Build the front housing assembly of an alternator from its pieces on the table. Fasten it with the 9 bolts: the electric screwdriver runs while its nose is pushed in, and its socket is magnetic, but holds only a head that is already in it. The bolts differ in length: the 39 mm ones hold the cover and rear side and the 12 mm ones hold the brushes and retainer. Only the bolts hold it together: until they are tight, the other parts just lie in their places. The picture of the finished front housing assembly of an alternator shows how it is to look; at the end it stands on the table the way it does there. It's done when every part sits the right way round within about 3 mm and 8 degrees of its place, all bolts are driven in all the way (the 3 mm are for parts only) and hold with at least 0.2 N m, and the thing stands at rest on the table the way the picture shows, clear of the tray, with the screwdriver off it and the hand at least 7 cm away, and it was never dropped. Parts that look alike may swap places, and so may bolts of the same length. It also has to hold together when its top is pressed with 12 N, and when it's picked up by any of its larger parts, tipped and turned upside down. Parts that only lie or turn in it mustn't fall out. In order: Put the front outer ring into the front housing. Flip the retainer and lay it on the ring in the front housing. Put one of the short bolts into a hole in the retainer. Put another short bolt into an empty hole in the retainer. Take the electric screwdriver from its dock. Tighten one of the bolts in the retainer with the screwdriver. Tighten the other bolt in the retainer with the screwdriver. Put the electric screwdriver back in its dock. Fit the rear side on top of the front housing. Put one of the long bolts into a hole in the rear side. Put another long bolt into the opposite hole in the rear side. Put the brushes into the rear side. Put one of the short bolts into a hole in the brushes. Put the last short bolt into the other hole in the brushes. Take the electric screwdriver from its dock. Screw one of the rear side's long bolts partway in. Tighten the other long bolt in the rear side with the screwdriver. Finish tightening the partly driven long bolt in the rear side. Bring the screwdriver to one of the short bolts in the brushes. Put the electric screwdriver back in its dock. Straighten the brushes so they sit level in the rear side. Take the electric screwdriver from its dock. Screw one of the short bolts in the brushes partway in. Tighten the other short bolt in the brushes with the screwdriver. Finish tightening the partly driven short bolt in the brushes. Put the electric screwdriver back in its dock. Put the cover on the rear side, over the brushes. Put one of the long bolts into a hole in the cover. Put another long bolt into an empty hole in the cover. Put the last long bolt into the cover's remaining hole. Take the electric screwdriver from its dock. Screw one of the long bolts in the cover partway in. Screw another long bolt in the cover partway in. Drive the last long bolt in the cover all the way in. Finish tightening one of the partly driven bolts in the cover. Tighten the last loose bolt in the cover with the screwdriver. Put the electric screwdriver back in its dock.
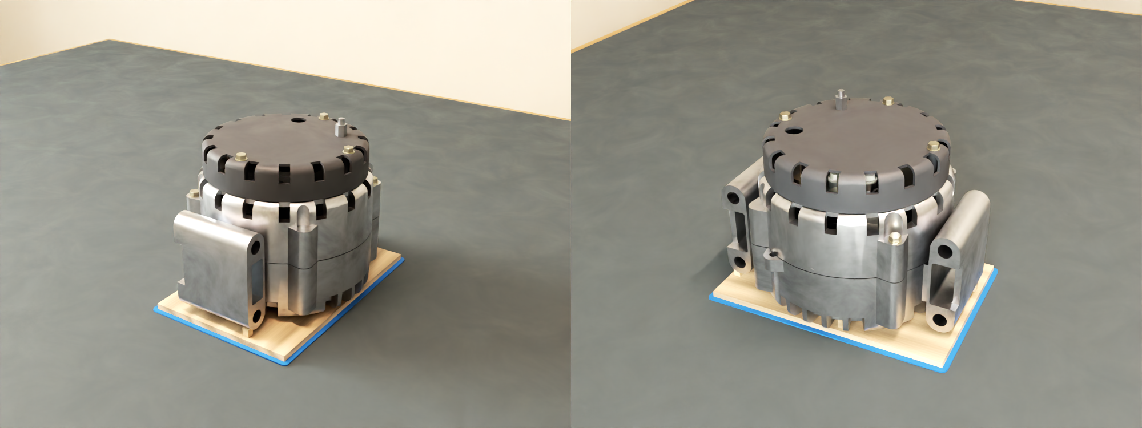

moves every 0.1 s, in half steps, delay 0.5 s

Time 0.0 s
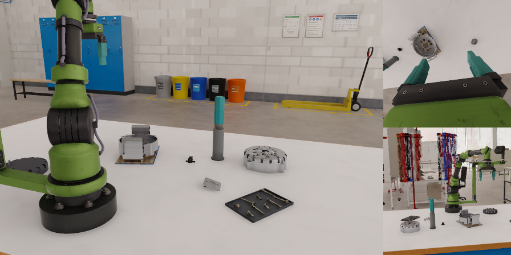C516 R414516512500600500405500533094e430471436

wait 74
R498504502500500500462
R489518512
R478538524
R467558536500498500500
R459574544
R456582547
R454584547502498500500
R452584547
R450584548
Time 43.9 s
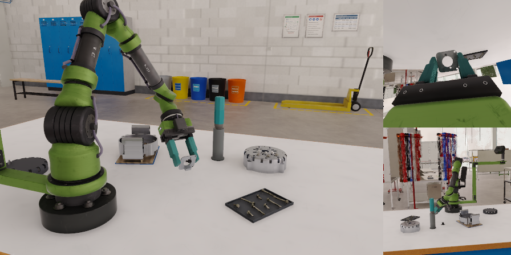C516 R499583448532573440588500547049e444479450

hold
R500504500
hold
hold
R500504500502500500500
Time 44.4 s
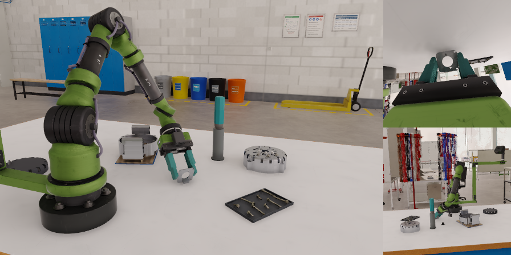C516 R498592448531570436590500544049e445487460

R500504500502500500517
hold
hold
hold
hold
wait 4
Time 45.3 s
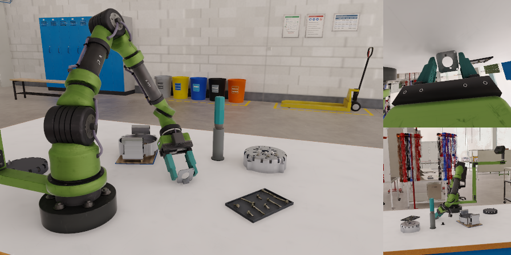C516 R498593449531570436590500544062e445487461

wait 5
R500498502
R498484508
R496466516
R494452515504500501500
R494446509507500504500
R498464502517500508500
R500492498527500514500
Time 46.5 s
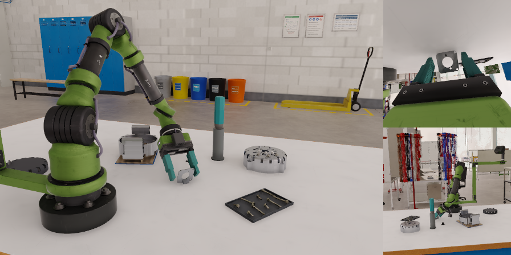C516 R498592449531570436590500544066e445487461

R503506497531500515500
R501506496533500516500
R500506498533500516500
R500506498533500516500
R500504498533500516500
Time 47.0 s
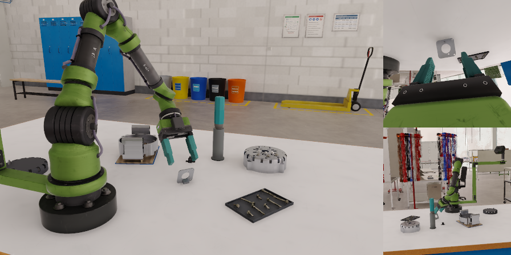C516 R497582451528578444590500544066e443479451

R500504498533500516500
R500504498533500516500
R502504498533500518500
R501502496533500518500
R499502496533500516500
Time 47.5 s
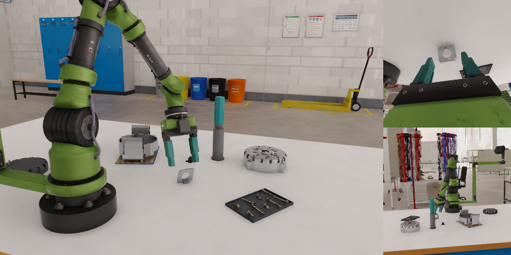C516 R497583450515595471590500544066e448472436

R498502498533500516500
R500500498533500516500
R502500498533498516500
R502500500533498516500
R502498500535500516500
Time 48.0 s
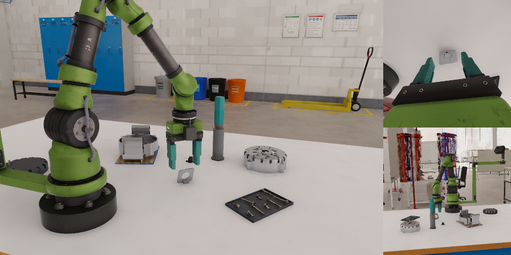C516 R498584450499600502590500544066e452469425

R502496498535500516500
R502496498533500516500
R501498496533498516500
R501498496533498516500
R503498497533500516500e557528494
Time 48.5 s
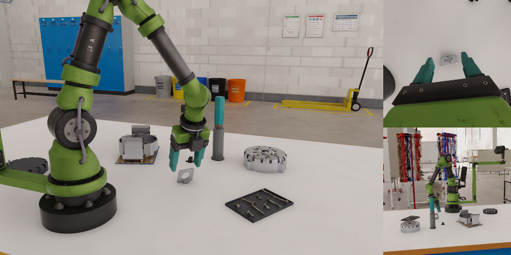C516 R498585449484593533590500544066e458470421

R503496497533500516500e557534503
R503494495533500516500e556538505
R501494494531500515500e555538502
R501494494529500515500e550538497
R501496496524500512500
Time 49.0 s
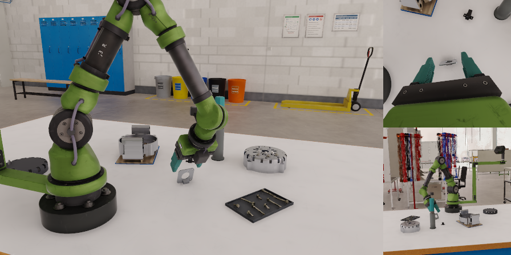C516 R498584448471575560590500544066e472474418

R501498496517500508500e528524496
hold
hold
hold
hold
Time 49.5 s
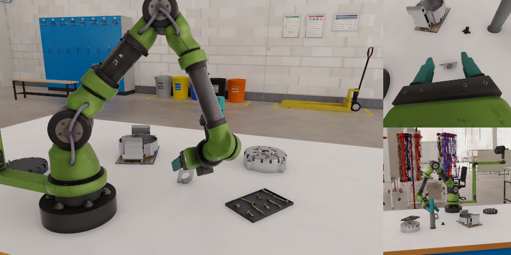C516 R499582447462549578590500544066e486484418

R500500500502500500500
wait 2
R502510498
R503528495500498500500e523526517
R503538497e528536531
R499538504e525536534
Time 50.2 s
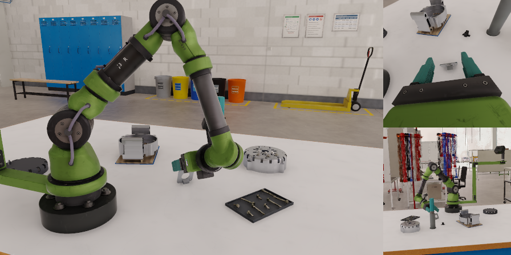C516 R499582447461544581590499544066e490487417

R497530505
R497520503
R500514502
R500512500
R498508500
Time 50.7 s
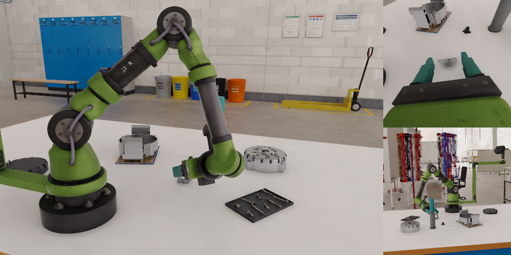C516 R500587446460543581590500544066e494492420

hold
R500500500
R500500500498498502460
R500500500500498500460
R500500500500500500460
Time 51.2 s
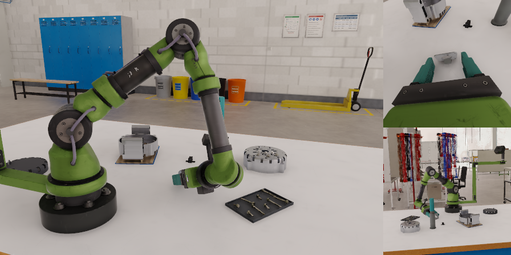C516 R499593447460543581590499544066e497497423

hold
hold
hold
hold
R500500500500500500460
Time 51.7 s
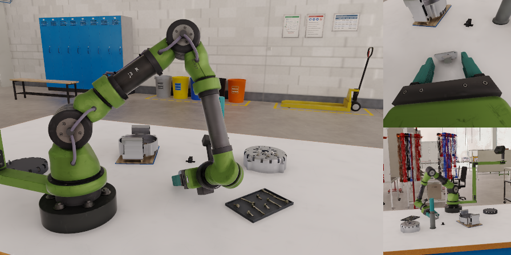C516 R499593447459544580589500545066e498497423

R500500500500500500460
R500500500500500500490
R500500500500500500490
R500500500500500500490
hold
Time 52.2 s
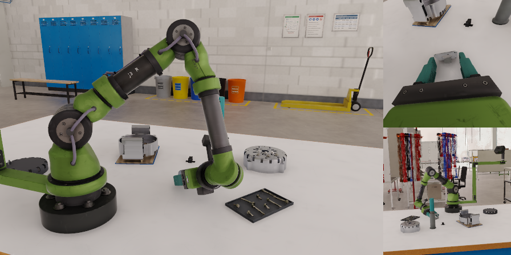C516 R499593447460544580589500545050e497497423

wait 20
R500492500
R500472500498500500500
R500448502493500496500
R497426503483498492500
R497418503476494486500
R497420505471494485500
R495428503469494485500
R496438501469494485500
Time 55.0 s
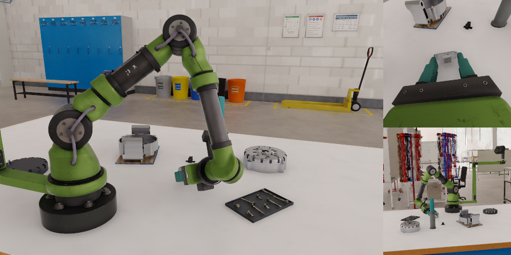C516 R499589447460545580589500545049e496495423

R498450500469496483500
R500462500469496483500
R500468500469496483500
R500474500469496483500
R500480500469496483500
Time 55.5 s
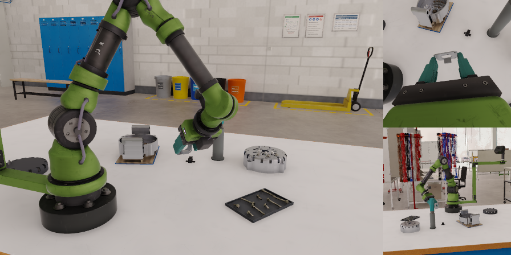C516 R498568448465569563587500549049e468474424

R500484498470494481500
R500486498470494481500
R500490498471496481500
R500496498471496481500
R500500498470496481500
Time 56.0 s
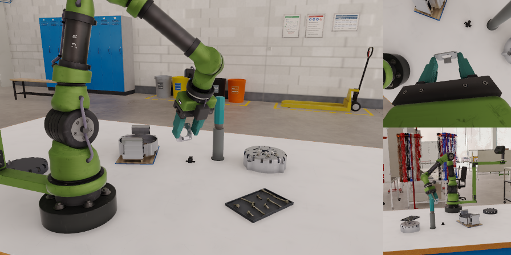C516 R498559448476589539585500552049e448467414

R500504498470496481500
R502508498470496479500
R500514498470496479500
R500518500470496479500
R502522500472496479500
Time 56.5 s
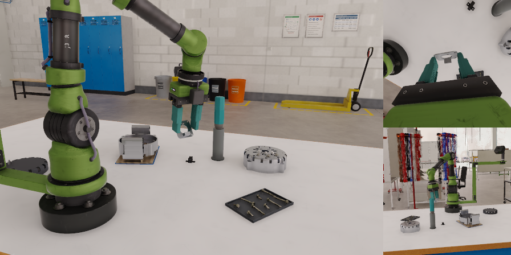C516 R498556447493599511583500556049e441466407

R502526498472496479500
R500532500472494479500
R500540500472494477500
R502550500472496477500
R502560502472496477500
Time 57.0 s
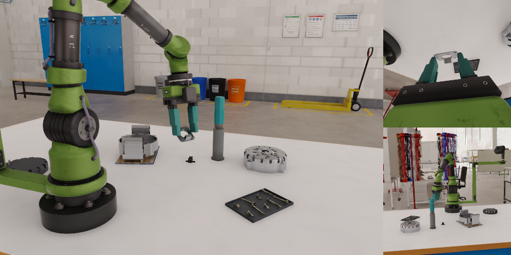C516 R499560447513598483580500559049e441466410

R502570502472494477500
R502578502476494478500e502548615
R502576502481496483500
R502564500488498489500
R500550500495500495500
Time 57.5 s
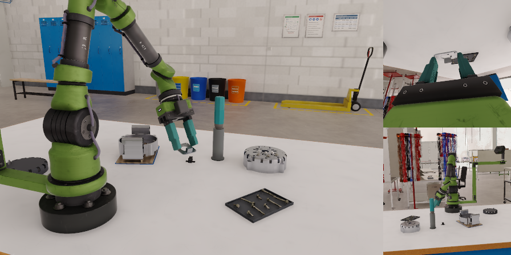C516 R499571447533585459578500563049e444468424

R498534500
R498520498
R498514498
R498510500
hold
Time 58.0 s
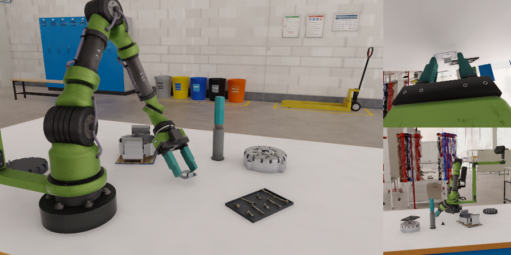C516 R500590447547570446575500566049e446480452

hold
hold
hold
R500502502500500500517
hold
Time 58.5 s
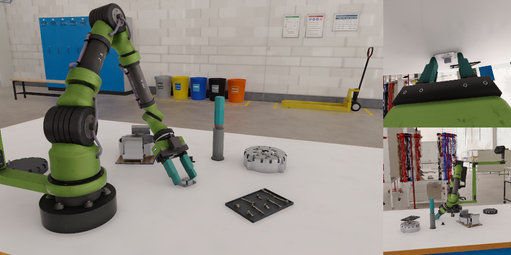C516 R499595447547569446575500566049e446484457

hold
hold
hold
R498502498
hold
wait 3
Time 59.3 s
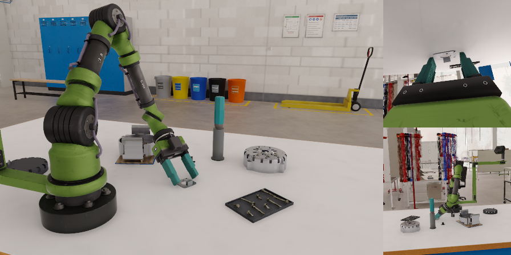C516 R500595448548569446575500566065e446485457

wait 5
R496492501
R490474506
R489456512502498500468
R491444510502494502500
R496452507505486505500
R501478504508476508500
R506498501510470510500
R508502500509468512500
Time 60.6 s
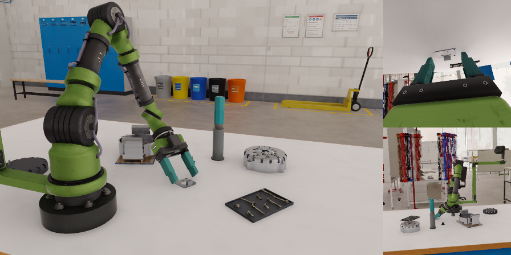C516 R498592448547569446575500566066e445483455

R508502500509468514500
R506502499509468514500
R504502499509468514500
R504502499507466516500
R506502499507466516500
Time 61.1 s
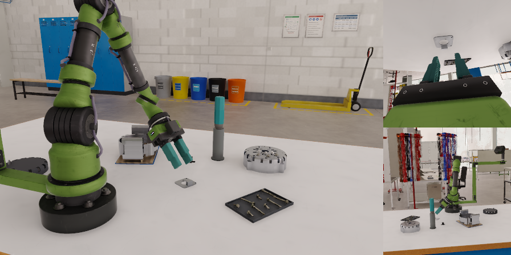C516 R498583450551575458563500577034e443474442

R504502499505468515500
R503502497504468517500
R503502497502468517500
R502500498502468517500
R500500498500466516500
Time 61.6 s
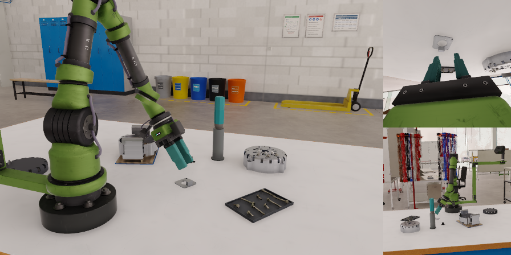C516 R499584450549585481536500593034e444469430

R501500496500466516500
R501502494498466516500
R501502494498466516500
R501502494496466518500
R501500494494466517500
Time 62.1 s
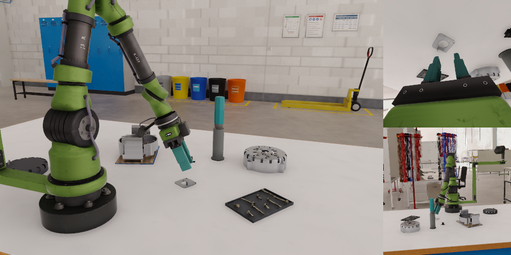C516 R500584449538592497506500600034e445467421

R501500494494466515500
R501500494494466515500
R500500492492466517500
R500500490491468514500
R502500492491470512500
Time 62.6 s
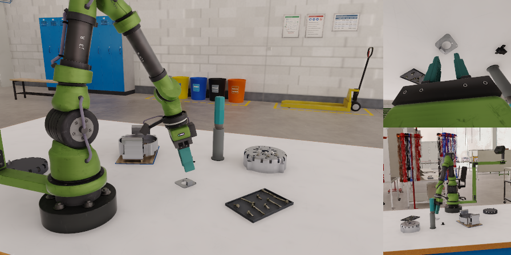C516 R501585448523597506475500597034e448467418

R502500492493474511500
R501500494494480509500
R501502496495488505500
hold
R500500500500498500500
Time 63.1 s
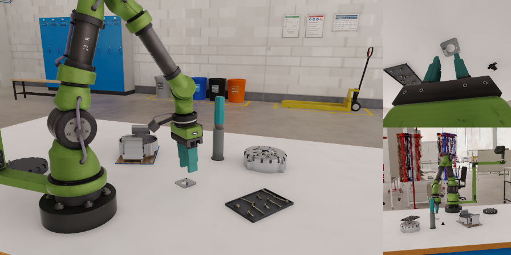C516 R501585446507600504447500585034e453468419

hold
hold
hold
hold
hold
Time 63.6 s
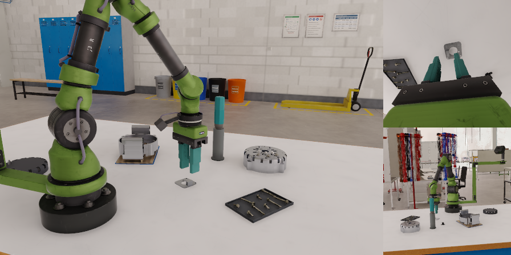C516 R501585444500600500434500576034e456469420

hold
R500506500500500500488
R500524500
R500538500
R500542500500498500500
R500536500
R502524500
R502514500
R500510502
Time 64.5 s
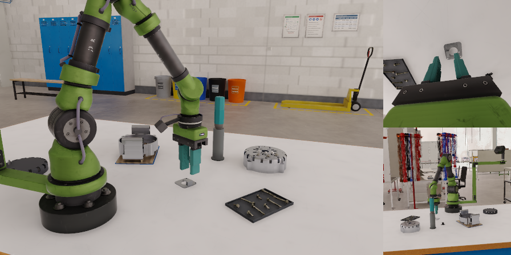C516 R501587444500600500434500575034e458470421

R500508502
R500508500
R500508498
hold
hold
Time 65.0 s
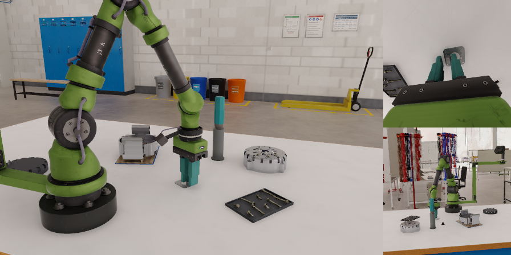C516 R502595445500600500433500575022e464473425

hold
hold
hold
R500498500
R500494500500500500478
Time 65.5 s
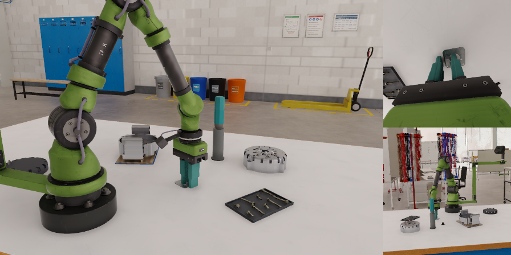C516 R502597445500600500433500575022e465473426

hold
hold
hold
hold
hold
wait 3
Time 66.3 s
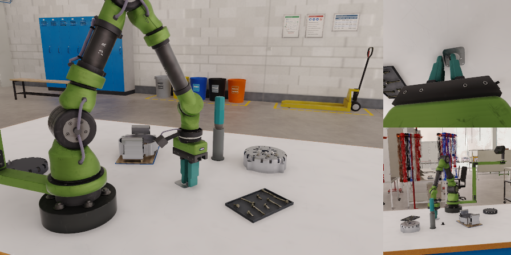C516 R502596445500600500433500575011e465473425

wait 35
R500490500
R498472502500498500500
R494456507500492500500
R488448516500484500500
R482444527500476500500
R478444532500468500500
R477446536500464500500
R475452537500462500500
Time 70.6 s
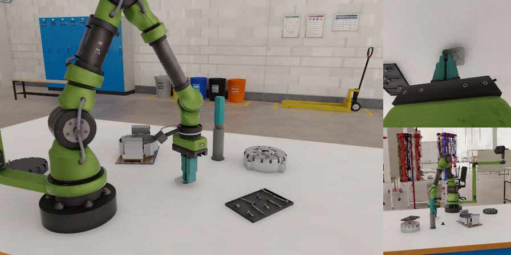C516 R501592445500600500432500574007e462472424

R475458535500462500500
R475464535500464502500
R473468537500464502500
R473472537500462500500
R474474535500462500500
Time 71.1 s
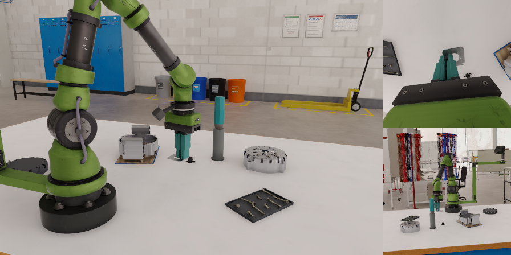C516 R496577453501600500415501553007e451467418

R472478535500464500500
R474480535500464500500
R474482533500462500500
R476486533500462500500
R475488537500464500500
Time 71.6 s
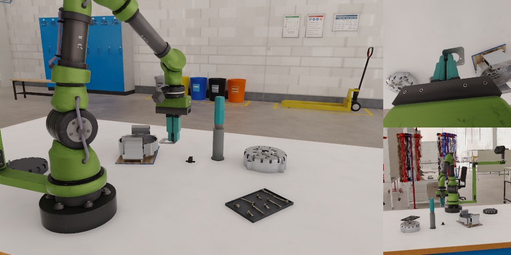C516 R489568463501600500402501520007e445466416

R477490538500464500500
R477490538502464500500
R477492536502464502500
R475494535500462500500
R474496535500462500500
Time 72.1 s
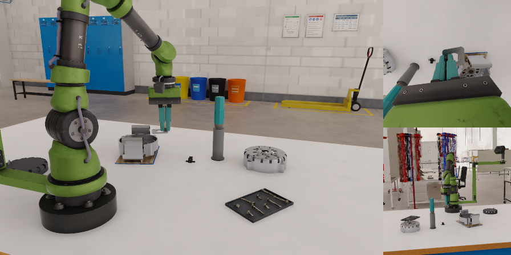C516 R481563472501600500401501484007e444466416

R475498535500464500500
R475502537500464500500
R475504537500464500500
R473506537502462500500
R474508535502462500500
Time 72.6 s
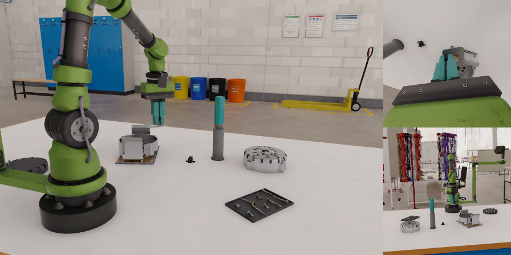C516 R475561482501600500413501451007e445467420

R474510535500464500500
R474512535500464500500
R473516537500464500500
R477520538500462500500
R477526536502462500500
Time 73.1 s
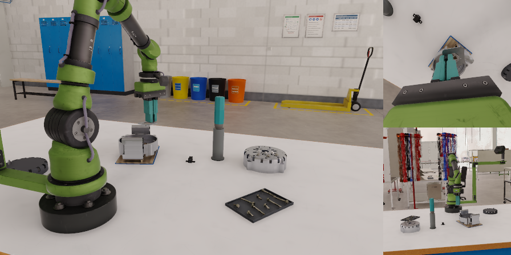C516 R468562492500600500435501424007e447468425

R475532535502464500500e521518534
R474536533500464500500
R478538532500466500500
R480534526500472500500
R485526521502478500500
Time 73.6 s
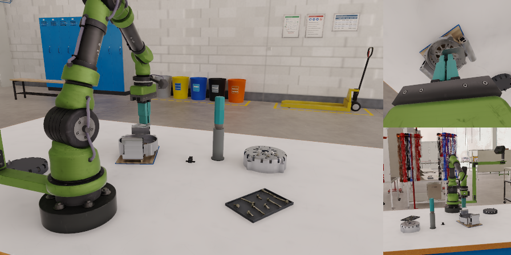C516 R461566502500600500466500406007e450471434

R493518515502486500500
R497508505500494500500
hold
hold
hold
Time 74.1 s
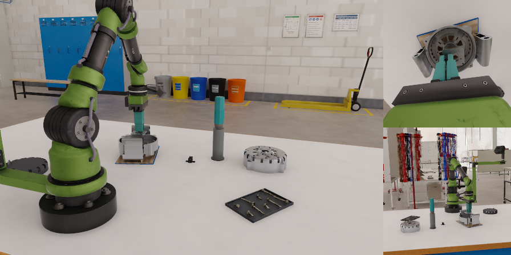C516 R455576510500600500495500400007e455477443

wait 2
R500504500
R500524500
R500544498
R500550498500502500500
R500544498
R500528498
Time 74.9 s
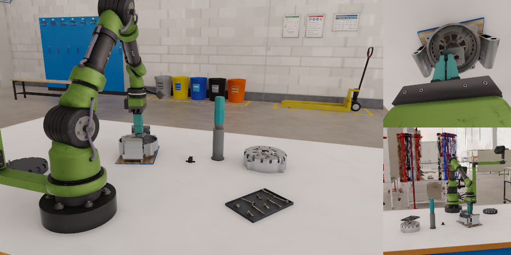C516 R454577512500600500500500400007e456478446

R500514500
R500508500
R500506500
R500506500
R500506500
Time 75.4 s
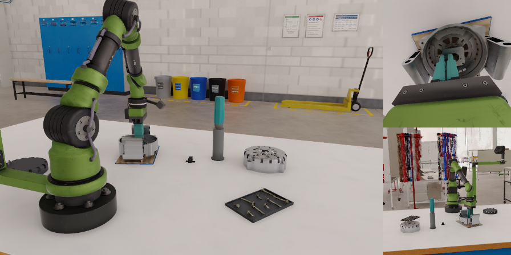C516 R454587511500600500499500400007e457482450

R500506500
R500506502
hold
R500500500
hold
